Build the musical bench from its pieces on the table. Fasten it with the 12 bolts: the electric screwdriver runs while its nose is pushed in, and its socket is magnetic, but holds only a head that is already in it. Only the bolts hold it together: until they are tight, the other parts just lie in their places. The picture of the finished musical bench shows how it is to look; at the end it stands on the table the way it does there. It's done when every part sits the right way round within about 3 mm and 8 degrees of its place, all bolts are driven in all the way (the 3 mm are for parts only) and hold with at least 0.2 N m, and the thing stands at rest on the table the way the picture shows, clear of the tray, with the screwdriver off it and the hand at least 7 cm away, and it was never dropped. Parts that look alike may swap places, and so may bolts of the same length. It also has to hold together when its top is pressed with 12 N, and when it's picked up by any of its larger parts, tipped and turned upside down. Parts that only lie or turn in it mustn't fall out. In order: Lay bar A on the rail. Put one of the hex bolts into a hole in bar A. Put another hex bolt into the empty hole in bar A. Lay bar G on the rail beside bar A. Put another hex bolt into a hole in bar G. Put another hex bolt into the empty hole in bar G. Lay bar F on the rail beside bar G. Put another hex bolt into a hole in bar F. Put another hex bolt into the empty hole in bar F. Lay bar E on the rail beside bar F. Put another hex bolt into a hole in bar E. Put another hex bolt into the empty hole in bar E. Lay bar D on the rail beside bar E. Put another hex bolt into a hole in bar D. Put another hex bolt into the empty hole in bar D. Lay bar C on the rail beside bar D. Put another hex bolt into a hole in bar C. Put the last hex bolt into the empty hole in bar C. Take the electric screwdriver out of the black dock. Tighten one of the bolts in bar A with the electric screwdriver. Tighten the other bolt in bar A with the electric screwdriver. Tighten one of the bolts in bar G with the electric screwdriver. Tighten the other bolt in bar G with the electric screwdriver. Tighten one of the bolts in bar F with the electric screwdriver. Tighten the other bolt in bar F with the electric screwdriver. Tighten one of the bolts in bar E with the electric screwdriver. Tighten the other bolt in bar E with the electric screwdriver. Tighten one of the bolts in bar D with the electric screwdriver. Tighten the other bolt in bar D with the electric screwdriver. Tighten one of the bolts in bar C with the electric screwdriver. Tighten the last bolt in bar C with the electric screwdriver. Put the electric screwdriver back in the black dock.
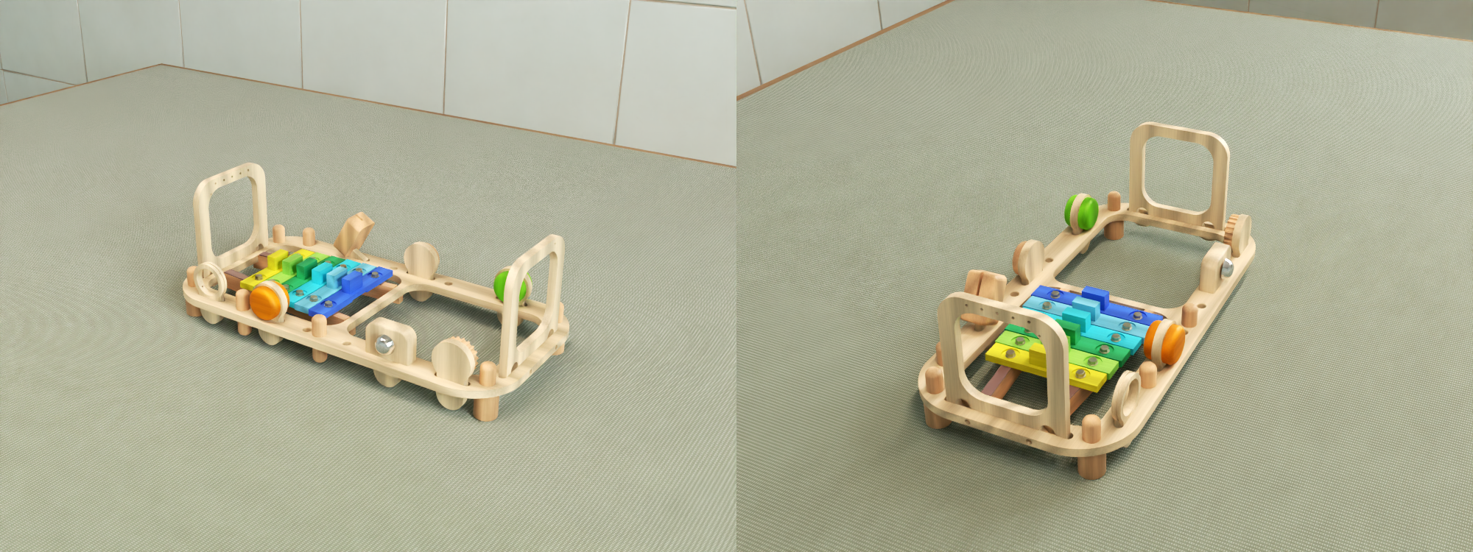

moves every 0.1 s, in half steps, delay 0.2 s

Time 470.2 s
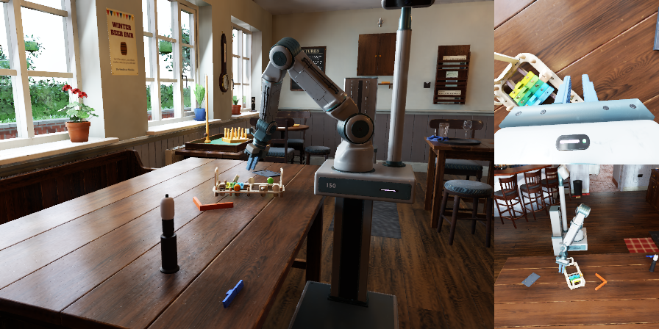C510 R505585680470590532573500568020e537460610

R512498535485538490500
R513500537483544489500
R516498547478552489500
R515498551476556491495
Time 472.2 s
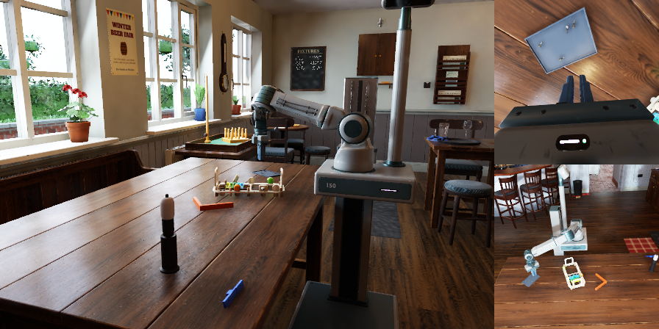C510 R520585737501600500527499404010e524503651

R524514576502558501500
R523520569502550501500
R520528555499540502500
R512530535499528502500
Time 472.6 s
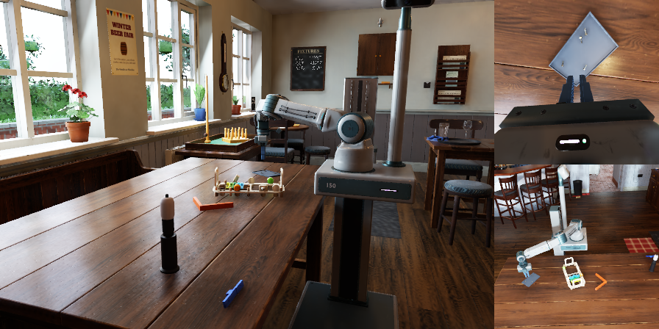C510 R524588755502600499480499402010e534514669

R504526519502516501500
R497514507502508501500
hold
R500500500
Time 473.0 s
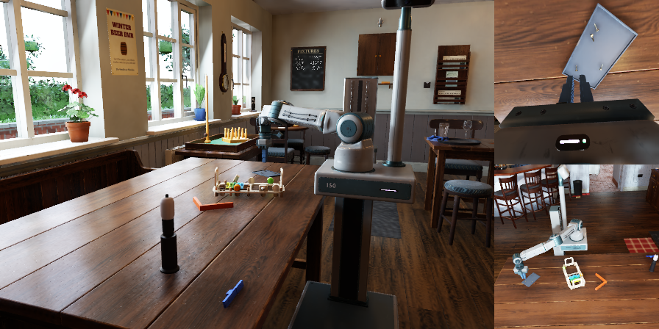C510 R526594760501600499466499406010e539519674

hold
hold
hold
hold
hold
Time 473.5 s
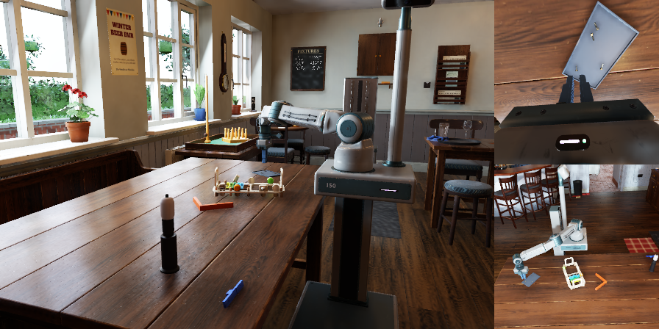C510 R526594760501600499466499406010e539519674

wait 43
R500504500
R501514498
R501524498
R503536499500502500500
R503540499
R503534499
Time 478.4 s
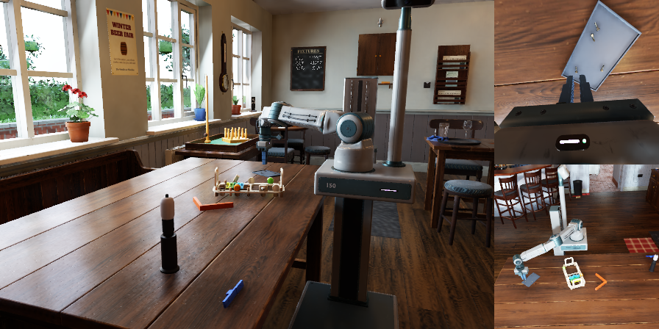C510 R526596760501600499466499406010e538521674

R500520500
R500512500
R500508500
R500506500
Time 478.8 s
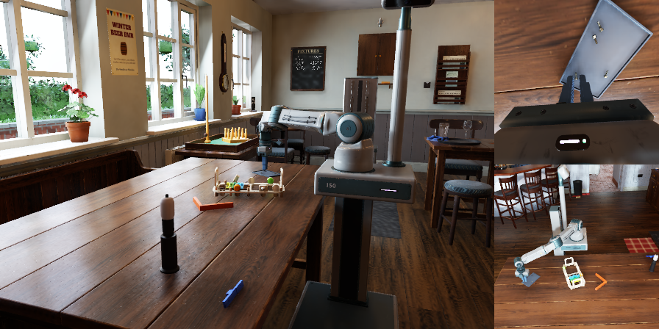C510 R526604759501600499465499406010e539525675

R499506502
R499506502
hold
R500502500
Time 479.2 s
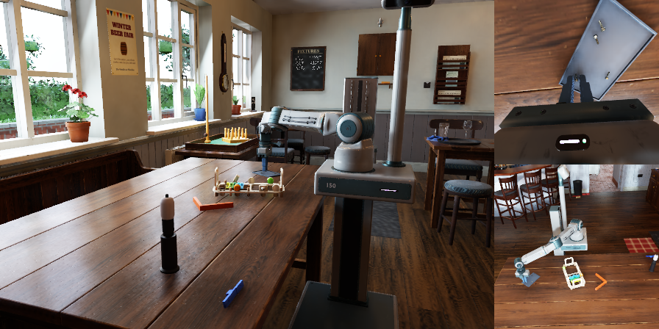C510 R526605760501600499465499406010e539526675

R500502500500502500497
R500502500500502500507
R500500500500500500497
hold
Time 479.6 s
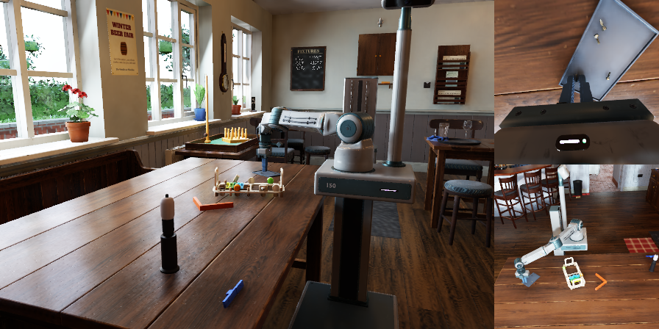C510 R526606760501600499464499407007e539526675

hold
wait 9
R500494500
R500486500500496500500
R500482500500478500500
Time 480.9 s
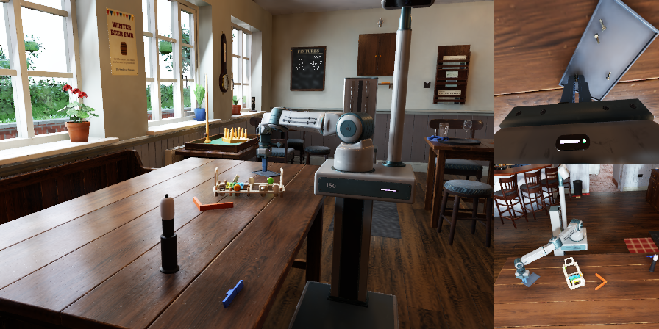C510 R526606760501600499464499407006e539526675

R499482497500458500500
R498488495500444500500
R499494491500440500500
R499500491500438500500
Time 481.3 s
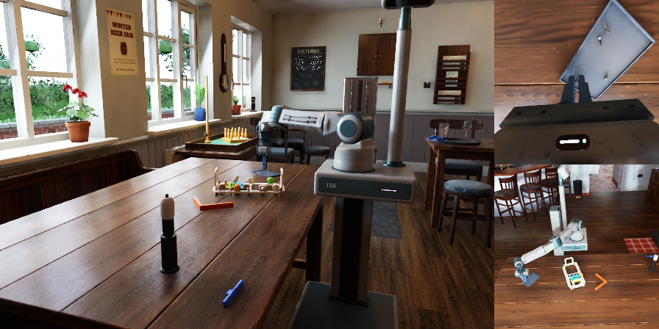C510 R526602759501600499485499401006e539523675

R497504490500436500500
R500508494500438500500
R501510496500444500500
R503510499500454500500
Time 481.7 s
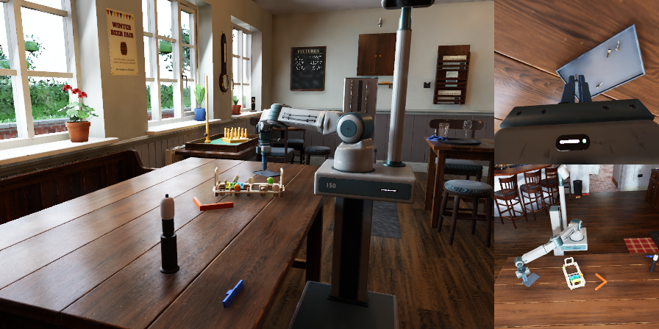C510 R525602758501600499525499403006e537522673

R501508498500464500500
R500506500500474500500
R500506500500484500500
R500506500
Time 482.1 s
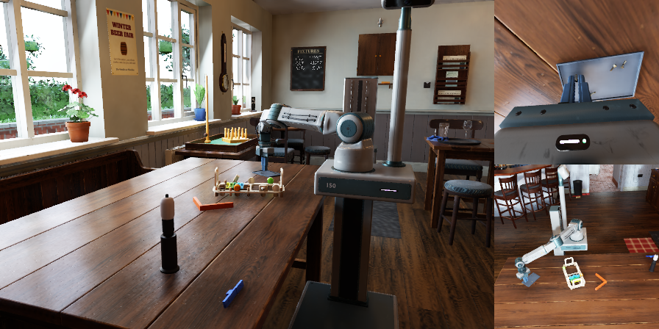C510 R526604757501600500557499418006e537522673

R500506500
R500504500
R500504500
hold
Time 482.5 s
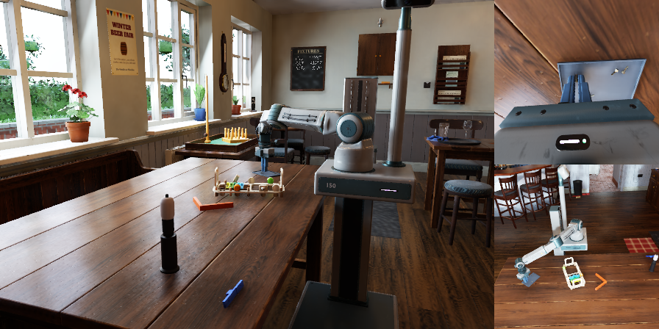C510 R526606757501600500563499422006e538523674

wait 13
R500502500500498500504
hold
hold
hold
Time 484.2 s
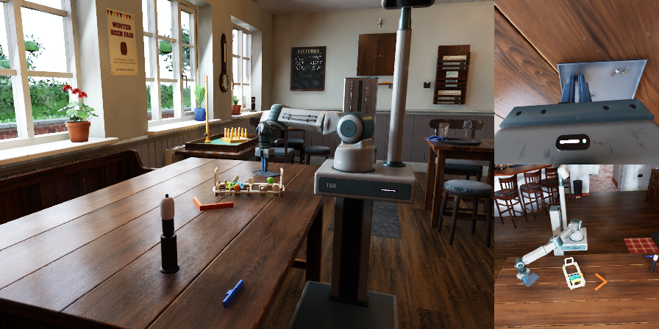C510 R526606757501600500563499422010e538523674

R500492500
R498480499500498500500
R501476498499484502500
R503484497497462503500
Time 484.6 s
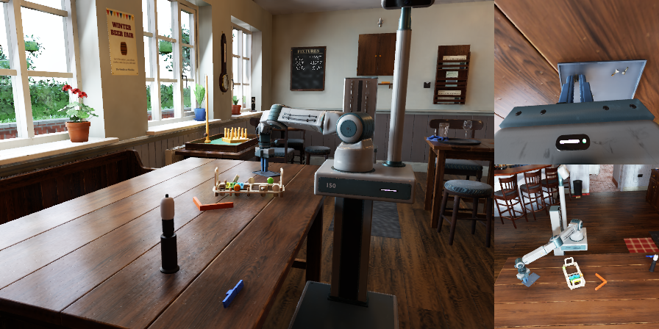C510 R526604757501600500564499423010e538522673

R505494498497446503504
R505496498494440504500
R505496498494438504500
R505496498494438504500
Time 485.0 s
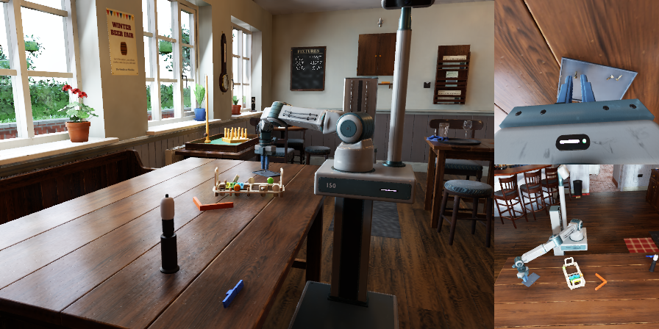C510 R526602757499600497586499450014e539520675

R505498498493438502500
R505496498494438500500
R504498500494438500503
R504496500494438500500
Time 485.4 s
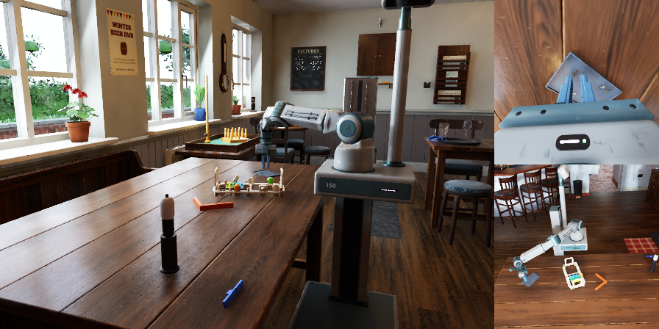C510 R528601756500600493599499488014e542520677

R504498500492438499497
R504496500492440499500
R506496502493440497500
R505496504495438496500
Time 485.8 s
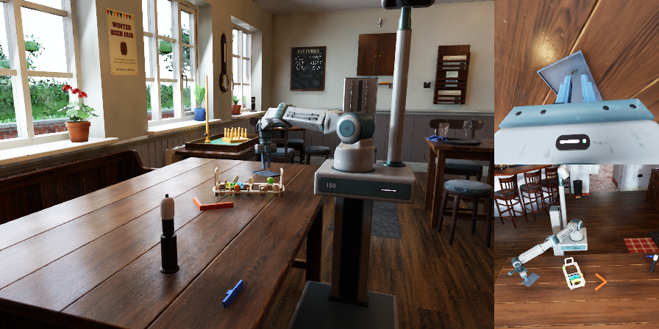C510 R529601756506599488592499538014e546523681

R503498503495438496500
R501496503495438496500
R503496503496438494500
R502496505496438494500
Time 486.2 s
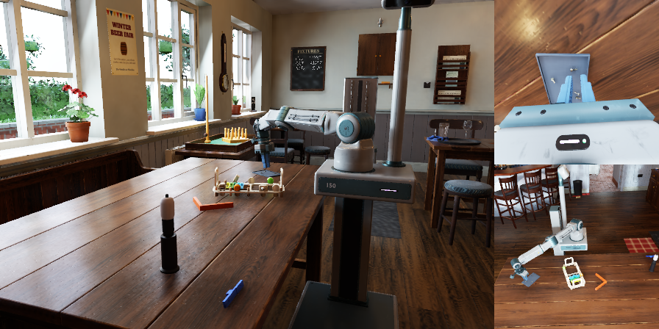C510 R530600757513598488570499572014e548526682

R500496504496438494500
R502498505498438495500
R501496503498438493500
R500496504501438492500
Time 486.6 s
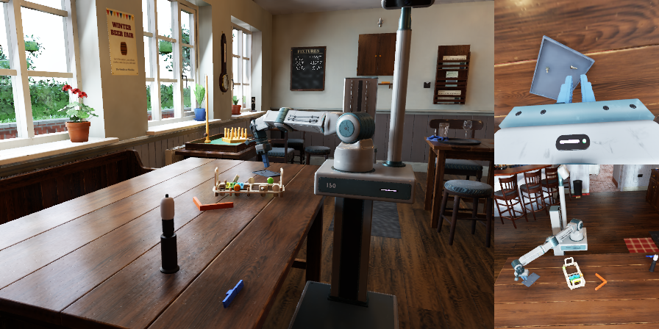C510 R530599759522597495525500597014e545526680

R500496504500438494500
R499496504500438494500e467470468
R499496504501440492500
R497496503503442493500
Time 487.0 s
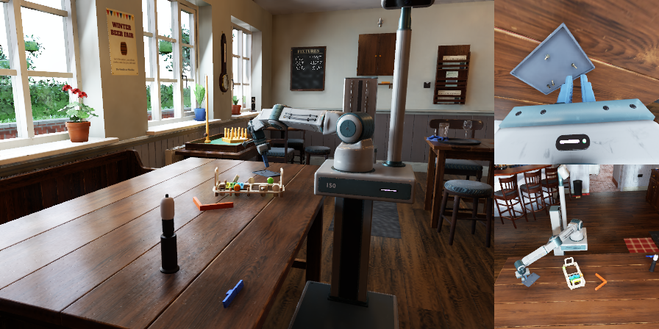C510 R530598760527596506479499598014e538521674

R497498503502450494500
R497498501503458497500
R499500502503470497500
R500500500501480498500
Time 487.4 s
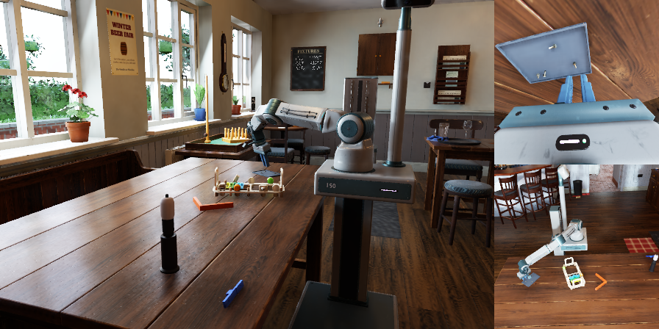C510 R529598761526595518444499583014e533516667

R500502500501490498500
hold
R500500500500500500500
R500500500
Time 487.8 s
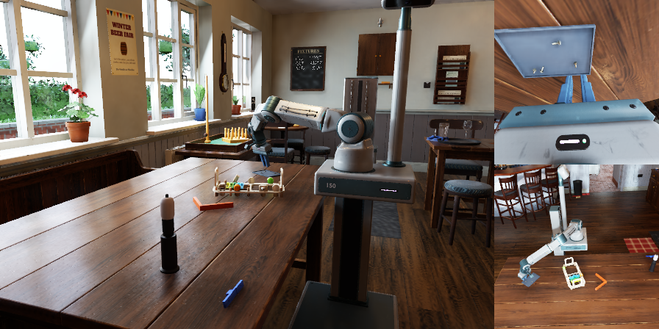C510 R529598761525594522437499577014e532514666

hold
hold
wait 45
R498500499504500495500
R498502499508500490500
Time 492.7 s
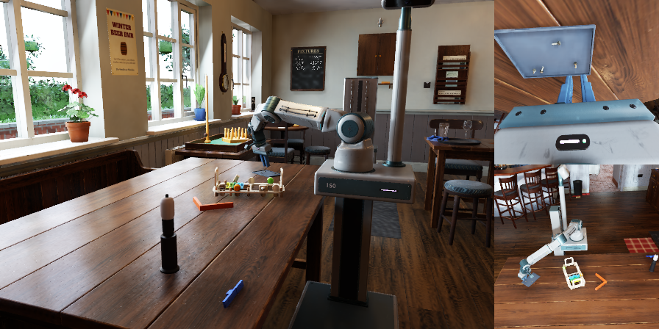C510 R529598761525594521437499578014e532515666

R495506496515500482500
R496506494520500476500e462548455
R494506493524500471500
R495506496525500469500
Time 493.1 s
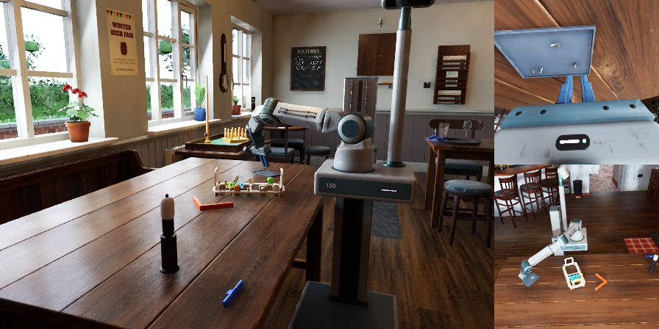C510 R529599761534590529437499578014e526520660

R497506497524500471500e475574460
R497508497521500474500
R497506497518500477500e489564472
R499502497515500482500
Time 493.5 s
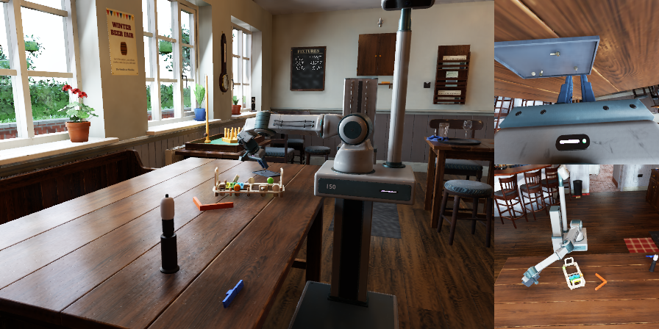C510 R528600760550576541437499577014e521531653

R499506497511500487500
R498504499
R500506500501498496500
R502506501
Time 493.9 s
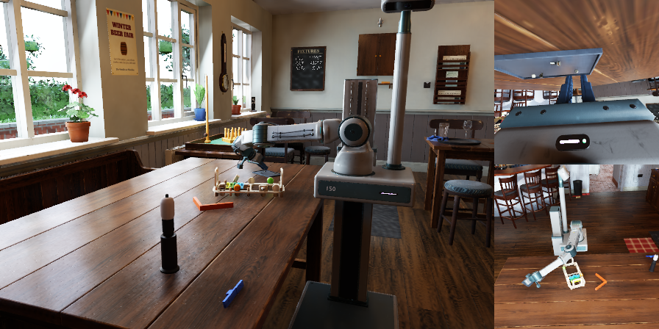C510 R528601760559564549437499577014e520542649

R500508500500500500500
R500508500
R500508500
R500506500
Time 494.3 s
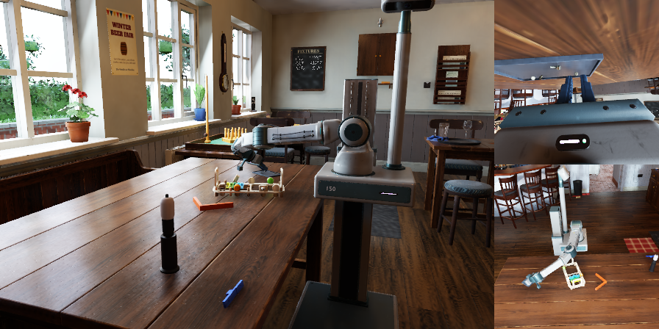C510 R528602760560562550436500577014e520543649

R500504500
R500504500
R500504500500500500496
hold
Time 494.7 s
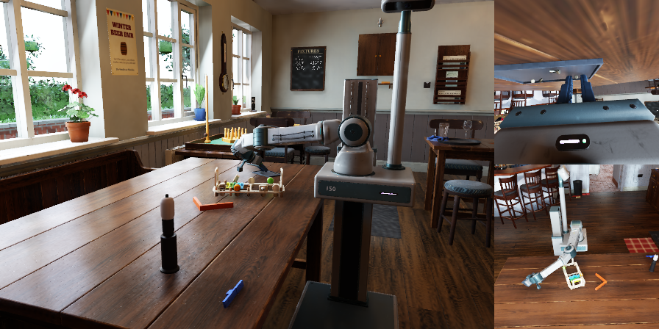C510 R528603760560563550436500577014e520544649

R503504499500500500497
hold
R503504499500500500497
hold
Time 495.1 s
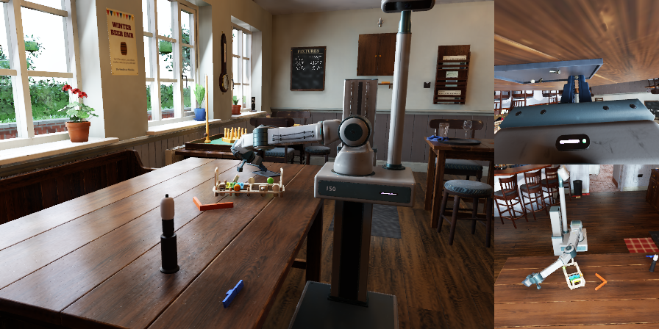C510 R528603760560562550436499577007e520544649

R500504500
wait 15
R500498500497500501500
R502484501e499496497
R500464489496504505500
